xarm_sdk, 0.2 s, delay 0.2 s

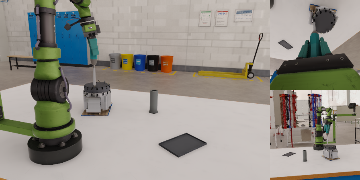R 350 41 300, 12 -17 -98, 78 63 -2, 36. Camera -504 -452 383, 91 31 -26, 33 -94 1
arm.set_servo_cartesian([350.1, 40.5, 300.2, -179.0, 12.1, 129.2])
arm.set_gripper_position(324)

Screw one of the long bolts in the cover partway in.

arm.set_servo_cartesian([350.6, 39.9, 295.8, -179.0, 12.0, 129.2])
arm.set_gripper_position(3)
